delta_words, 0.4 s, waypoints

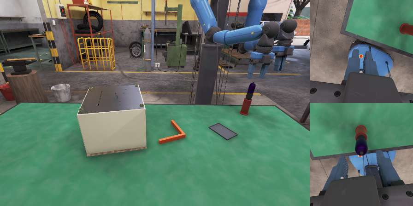R 542 256 818, 0 100 0, -100 0 -4, 56. L 723 239 912, 3 99 -15, -99 0 -14, 12. Base. Camera 492, 0 46 89, 100 -1 0

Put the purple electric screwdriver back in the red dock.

R up 3 tipaway 0 L right 0 B500500500
